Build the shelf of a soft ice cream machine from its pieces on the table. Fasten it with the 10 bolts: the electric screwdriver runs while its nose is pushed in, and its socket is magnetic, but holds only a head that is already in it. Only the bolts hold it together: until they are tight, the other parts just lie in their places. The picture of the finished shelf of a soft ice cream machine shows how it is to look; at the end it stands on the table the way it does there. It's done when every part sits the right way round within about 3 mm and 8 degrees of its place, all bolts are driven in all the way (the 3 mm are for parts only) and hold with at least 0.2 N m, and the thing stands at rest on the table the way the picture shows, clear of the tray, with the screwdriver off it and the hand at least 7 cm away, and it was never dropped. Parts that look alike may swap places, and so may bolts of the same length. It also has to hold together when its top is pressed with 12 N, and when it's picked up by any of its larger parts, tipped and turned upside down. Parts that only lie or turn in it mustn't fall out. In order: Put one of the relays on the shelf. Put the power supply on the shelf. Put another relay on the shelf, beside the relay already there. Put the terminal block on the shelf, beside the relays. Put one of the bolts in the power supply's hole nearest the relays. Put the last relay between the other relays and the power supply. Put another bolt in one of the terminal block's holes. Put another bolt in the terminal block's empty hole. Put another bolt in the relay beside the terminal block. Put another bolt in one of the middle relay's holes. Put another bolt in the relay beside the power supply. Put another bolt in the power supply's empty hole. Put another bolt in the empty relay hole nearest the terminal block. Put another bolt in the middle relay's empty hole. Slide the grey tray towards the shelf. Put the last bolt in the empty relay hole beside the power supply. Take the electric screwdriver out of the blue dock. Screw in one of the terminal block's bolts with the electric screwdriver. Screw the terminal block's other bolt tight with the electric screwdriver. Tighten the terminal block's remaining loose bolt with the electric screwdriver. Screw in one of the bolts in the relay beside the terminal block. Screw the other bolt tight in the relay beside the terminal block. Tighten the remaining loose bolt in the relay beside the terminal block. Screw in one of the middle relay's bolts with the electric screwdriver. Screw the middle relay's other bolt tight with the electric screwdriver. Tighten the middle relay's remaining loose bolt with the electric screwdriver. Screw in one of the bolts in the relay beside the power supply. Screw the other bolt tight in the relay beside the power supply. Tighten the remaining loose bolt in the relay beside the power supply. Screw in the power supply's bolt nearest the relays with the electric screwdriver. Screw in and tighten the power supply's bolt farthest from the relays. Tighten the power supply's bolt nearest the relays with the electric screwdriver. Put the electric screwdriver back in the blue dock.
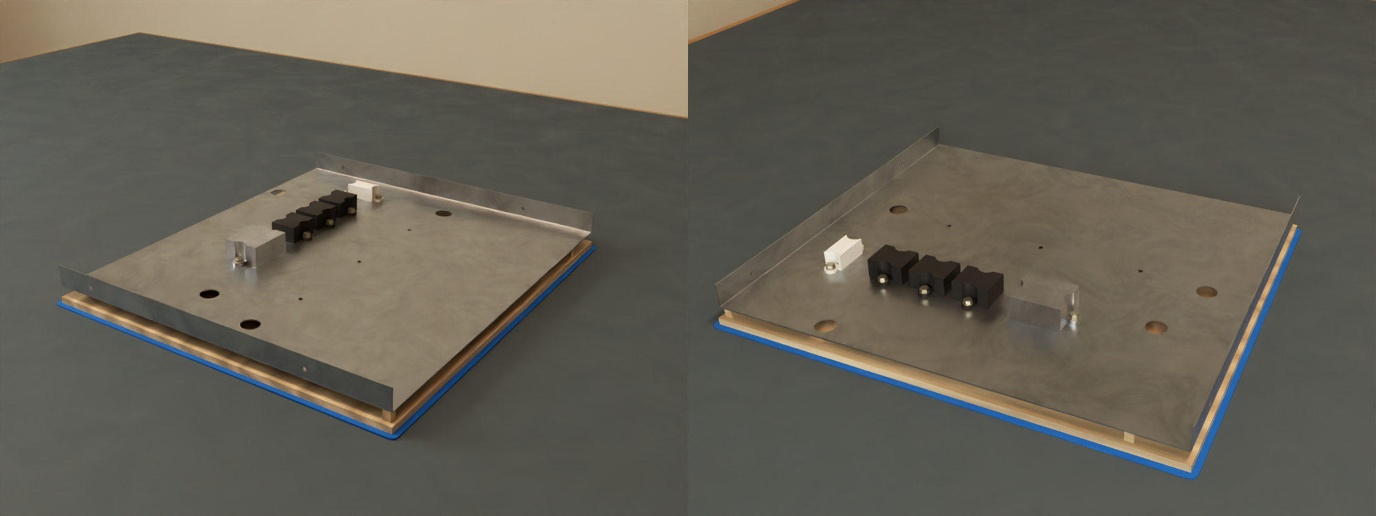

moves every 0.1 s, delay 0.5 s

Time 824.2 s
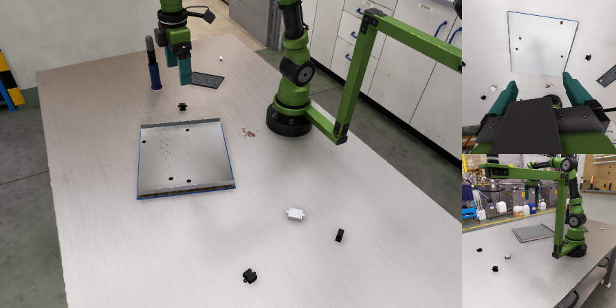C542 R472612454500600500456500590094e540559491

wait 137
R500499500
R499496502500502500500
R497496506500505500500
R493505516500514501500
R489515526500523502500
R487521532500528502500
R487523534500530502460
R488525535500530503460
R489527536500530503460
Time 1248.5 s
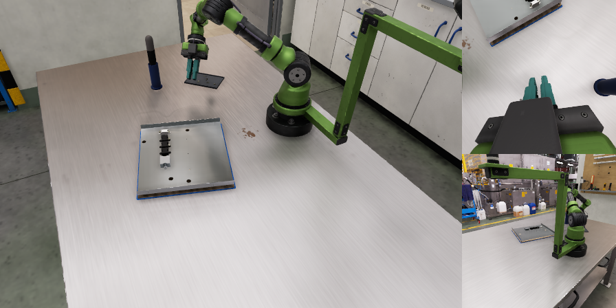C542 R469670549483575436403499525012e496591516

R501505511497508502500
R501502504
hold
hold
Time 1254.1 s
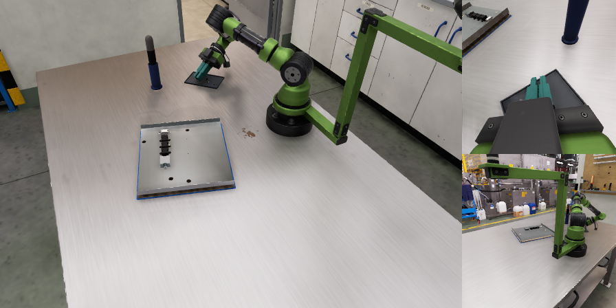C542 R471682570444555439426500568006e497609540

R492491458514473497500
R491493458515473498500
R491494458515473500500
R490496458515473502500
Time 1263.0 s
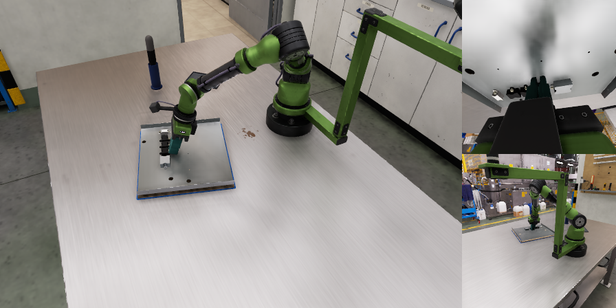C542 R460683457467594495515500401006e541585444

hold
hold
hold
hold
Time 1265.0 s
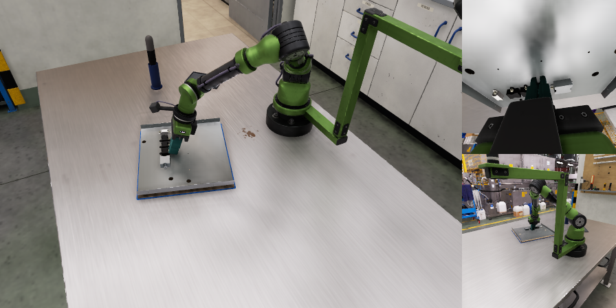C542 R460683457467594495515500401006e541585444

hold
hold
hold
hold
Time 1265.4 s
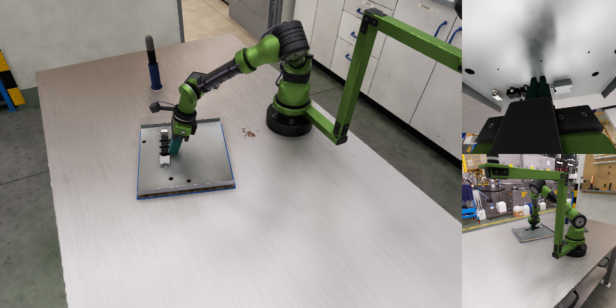C542 R460683457467594495515500401006e541585444

hold
hold
hold
hold
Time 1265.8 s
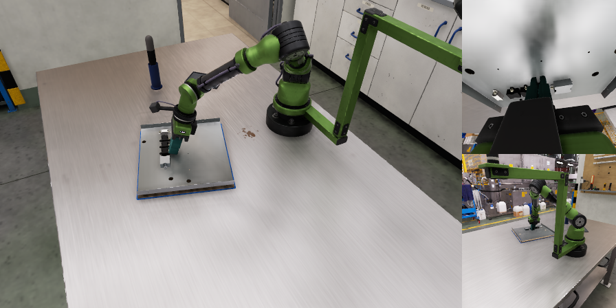C542 R460683457467594495515500401006e541585444

hold
hold
hold
hold
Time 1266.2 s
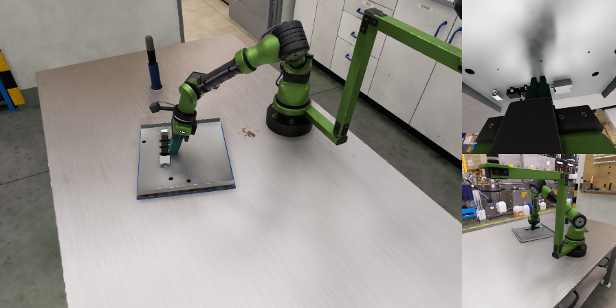C542 R460683457467594495515500401006e541585444

hold
hold
hold
hold
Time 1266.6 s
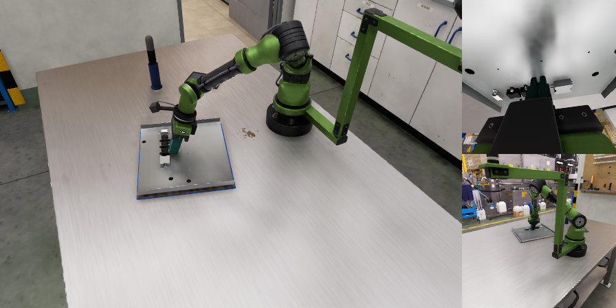C542 R460683457467594495515500401006e541585444

hold
hold
hold
hold
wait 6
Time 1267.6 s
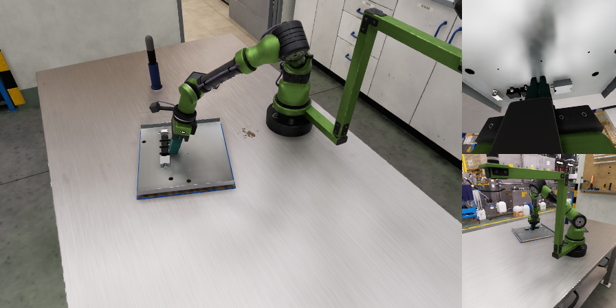C542 R460683457467594495515500401006e541585444

hold
hold
hold
hold
hold
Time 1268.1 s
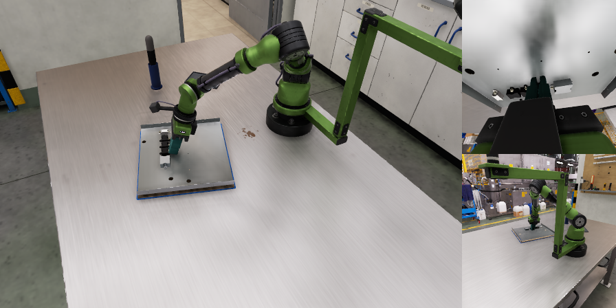C542 R460683457467594495515500401006e541585444

hold
hold
hold
hold
hold
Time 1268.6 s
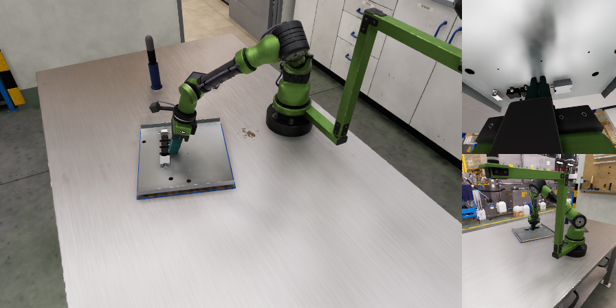C542 R460683457467594495515500401006e541585444

hold
hold
hold
R500500500500500500514
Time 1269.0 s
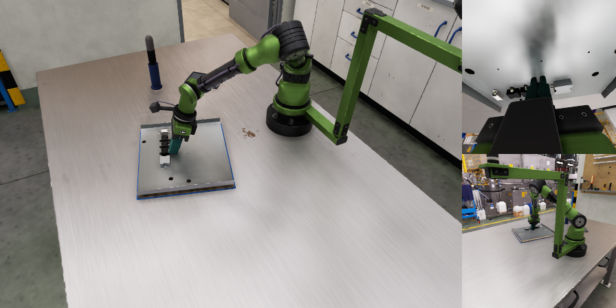C542 R460683457467594495515500401006e541585444

R500500500500500500505
hold
hold
hold
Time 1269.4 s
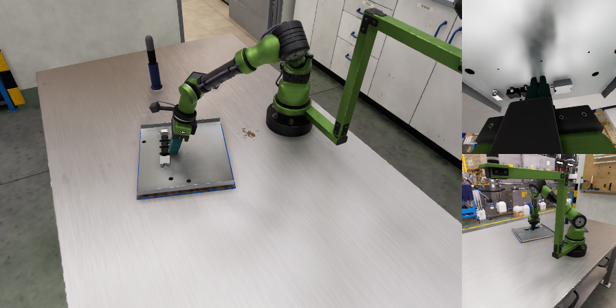C542 R460683457467594495515500401006e541585444

hold
hold
R500494501
R500487503501498499500
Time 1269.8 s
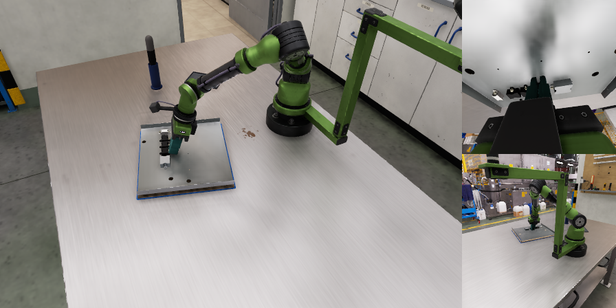C542 R460683457467594495515500401006e541585444

R502483514502489496500
R504483527504479492500
R506485536505473489500
R505487538506471488500
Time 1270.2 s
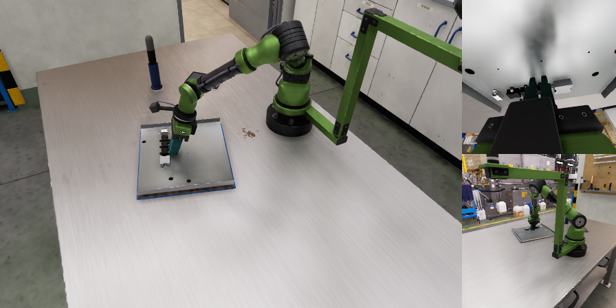C542 R460683457467594495515500401011e541585444

R503488539507470489500
R500490538508470490500
R497492538510470490500
R495494538511470491500
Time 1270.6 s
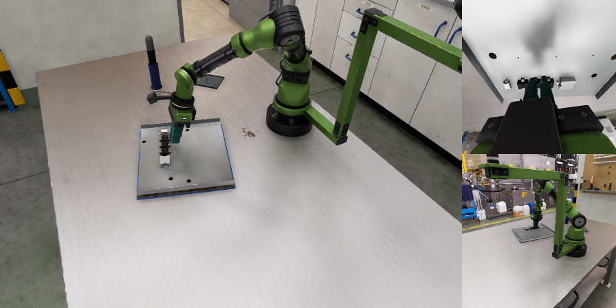C542 R461677463474596493531502405011e539579451

R495495539512470493500
R497495540512471495500
R498495541513471496500
R500496542513470498500
